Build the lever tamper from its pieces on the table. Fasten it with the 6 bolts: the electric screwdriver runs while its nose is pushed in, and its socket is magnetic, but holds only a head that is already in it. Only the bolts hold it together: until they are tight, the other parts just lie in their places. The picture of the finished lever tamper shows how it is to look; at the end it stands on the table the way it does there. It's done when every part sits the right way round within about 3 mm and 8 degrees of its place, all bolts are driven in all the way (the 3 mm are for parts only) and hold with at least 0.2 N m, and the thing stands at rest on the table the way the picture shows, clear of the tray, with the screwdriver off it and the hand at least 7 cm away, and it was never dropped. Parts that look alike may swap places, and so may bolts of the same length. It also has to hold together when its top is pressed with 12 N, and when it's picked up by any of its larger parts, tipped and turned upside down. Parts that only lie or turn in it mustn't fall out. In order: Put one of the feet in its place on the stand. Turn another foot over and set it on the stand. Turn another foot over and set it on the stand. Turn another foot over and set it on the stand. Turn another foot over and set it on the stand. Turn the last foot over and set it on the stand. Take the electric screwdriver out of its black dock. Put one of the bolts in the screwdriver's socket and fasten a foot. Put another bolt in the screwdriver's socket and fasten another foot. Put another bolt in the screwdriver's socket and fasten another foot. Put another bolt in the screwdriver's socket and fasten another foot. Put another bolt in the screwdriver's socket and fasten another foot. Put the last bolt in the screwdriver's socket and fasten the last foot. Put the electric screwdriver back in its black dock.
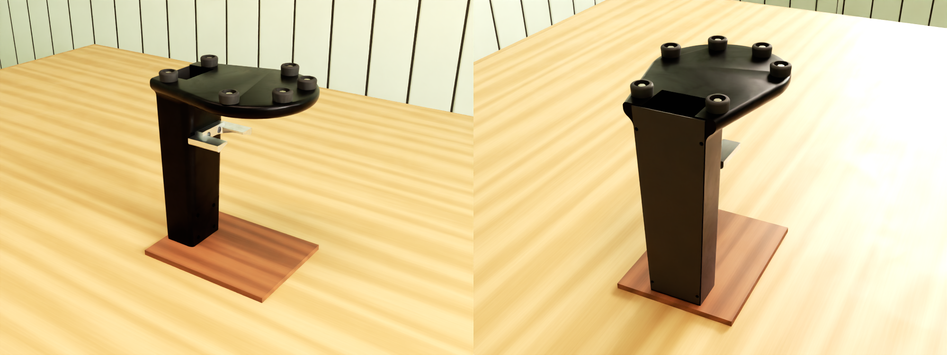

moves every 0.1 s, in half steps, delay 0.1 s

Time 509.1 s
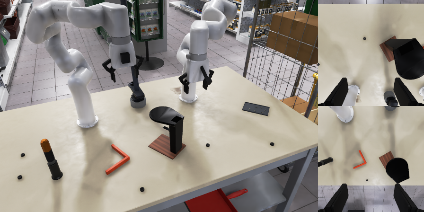C533 R459615484500600500593500536089e369572536 L537638496500600500407500464089e571576597

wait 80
R501500498500502500500
R505502495500508500500
R510506491498516501500
R515510486496522501500
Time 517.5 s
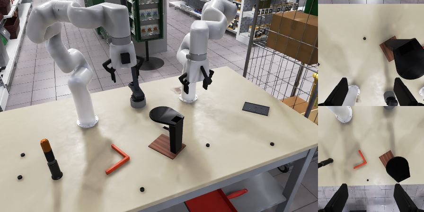C533 R460615483500600499595500530089e370572536 L537638496500600500407500464089e571576597

R520514482496530501500
R524518475496538499500
R527522470496542499500
R530526465496550499500
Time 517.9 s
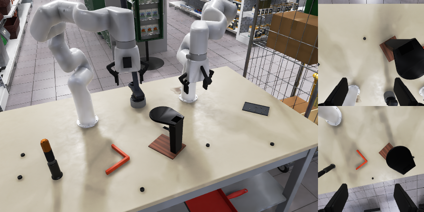C533 R464618479499600497600501507089e375571536 L537638496500600500407500464089e571576597

R533532460496556499500
R535538453496562499500
R533546447496566499500
R531550446493568498500
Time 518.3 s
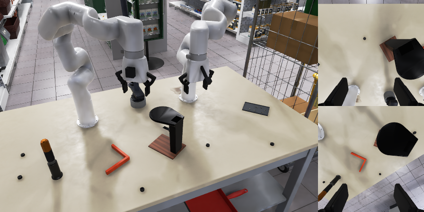C533 R471626469497600495593501464089e385570534 L537638496500600500407500464089e571576597

R529560440493572498500
R528562436495574495500
R523568434495576495500
R519574433495580495500e548514464
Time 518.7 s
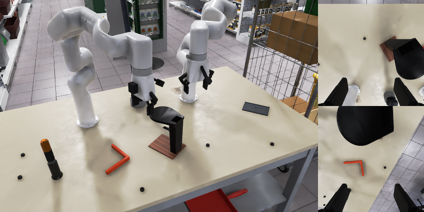C533 R478639456495600493560497420089e398571530 L537638496500600500407500464089e571576597

R515580434496580493500
R509580433498578492500
R505584434498576492500e537524455
R500584438498574494500
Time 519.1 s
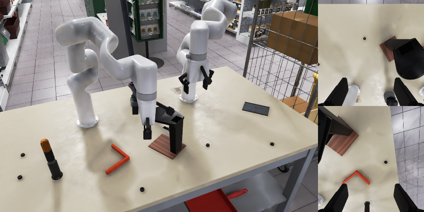C533 R481659440495600494496494400089e411576518 L537638496500600500407500464089e571576597

R497584443498574494500e526528451
R494584448498570494500
R488580449498566494500e515528455
R488574456500562494500
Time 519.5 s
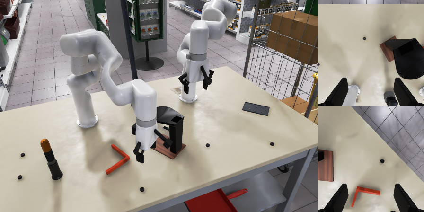C533 R480675429495600497450495414089e416581510 L537638496500600500407500464089e571576597

R485570461500558494500e508526461
R485564467500552494500
R486554473501544496500e502522468
R487546476501538496500
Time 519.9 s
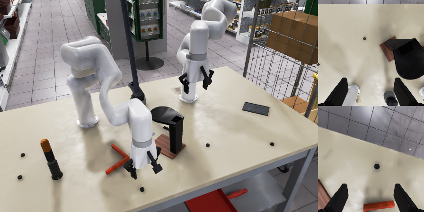C533 R477690421498600499419498442089e419588501 L537638496500600500407500464089e571576597

R487542481501532498500
R492530488499524498500e500512484
R495518491499516498500
R497510495499508498500
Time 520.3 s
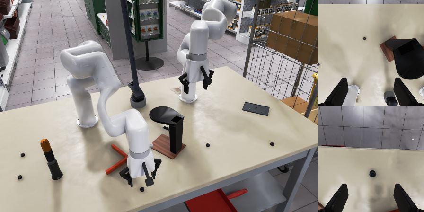C533 R475698417500600500408499462089e419592496 L537638496500600500407500464089e571576597

hold
R500500500500500500500
hold
hold
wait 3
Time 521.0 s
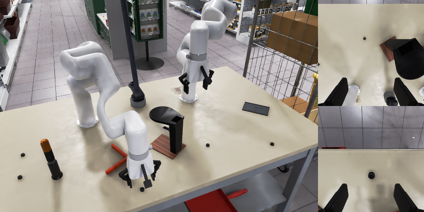C533 R475699417500600500407500464089e419592496 L537638496500600500407500464089e571576597

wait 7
R500500500500500500460
R500500500500500500460
R500502500500500500460
R500506500
R500510500500500500460
R499510498500500500460
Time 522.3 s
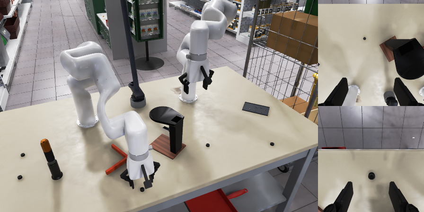C533 R475699417500600500407500464068e419592495 L537638496500600500407500464089e571576597

R499510498500500500466
R499508498
R500508500
R500510500
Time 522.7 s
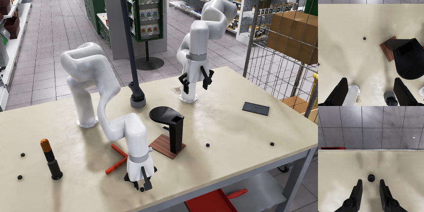C533 R475701417500600500407500464032e420593495 L537638496500600500407500464089e571576597

R500512500
R500512500
R500510500
R498514501
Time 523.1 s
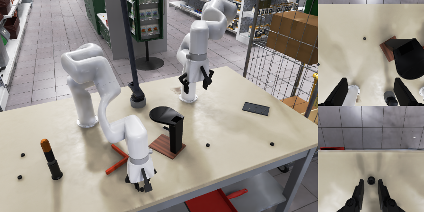C533 R475704417500600500407500464030e420594494 L537638496500600500407500464089e571576597

R498516501
R500514500
R502510499
hold
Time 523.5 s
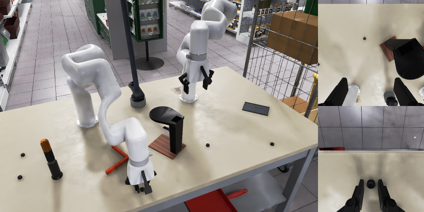C533 R474707417500600500407500464030e421596493 L537638496500600500407500464089e571576597

hold
R502498499500500500483
hold
R500500500
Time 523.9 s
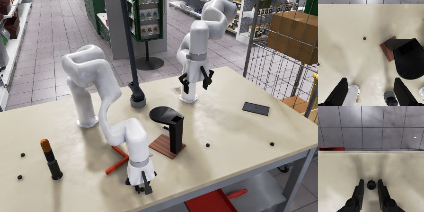C533 R475707417500600500407500464030e421596493 L537638496500600500407500464089e571576597

hold
hold
hold
hold
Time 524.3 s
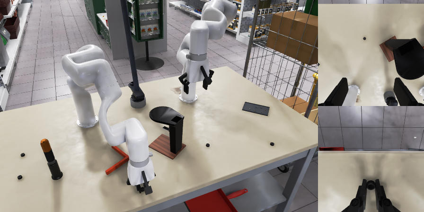C533 R475707417500600500407500464018e421596493 L537638496500600500407500464089e571576597

R500500500500500500494
hold
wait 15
L500500500500498500460
R500496500 L501504498500492500460
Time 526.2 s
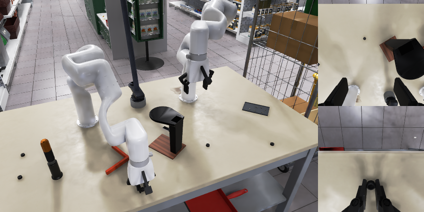C533 R475707417500600500407500464018e421596493 L537638496500600500407500464089e571576597

R500488500 L503508497500486500460
R500476500 L507516496500474500460
R499466504 L508522492500460500460
R502456514 L509532489500448500466
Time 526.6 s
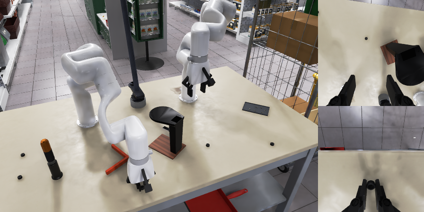C533 R474703417500600500407500464018e420594494 L538641495500600500414500450060e569575597

R504444524 L514538490500438500500
R509434535 L516538490500434500500
R510424545 L511538489498432501500
R515422554 L509538489498434501500e479494491
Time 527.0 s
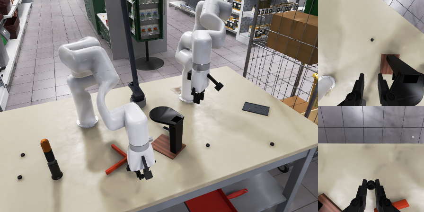C533 R476689424500600500407500464018e416586502 L541650492500600500451500413030e561572596

R516422560 L511536489500436500500
R516428558 L512536491500436500500
R515432554 L514538492498434501500
R515428556 L516538491498432501500
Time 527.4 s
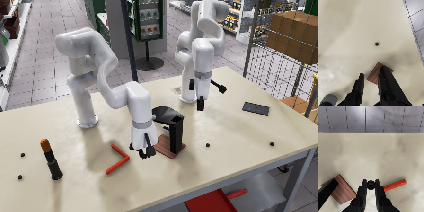C533 R479674435500600500407500464018e412580510 L543657490500600501493501400030e556571594

R514426560 L511538489500434500500
R514434569 L511538487500432500500
R514450573 L513536486498432499500
R517460576 L516534490498434499500
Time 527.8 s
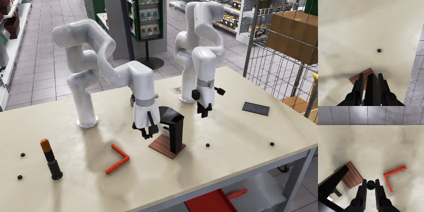C533 R482659449500600500407500464018e406575520 L546665488500600501544501410030e549570590

R519464580 L512536492500438500500
R521470585 L514538490500438500500
R517476585 L513540488498434501500
R514484569 L514540490498432501500
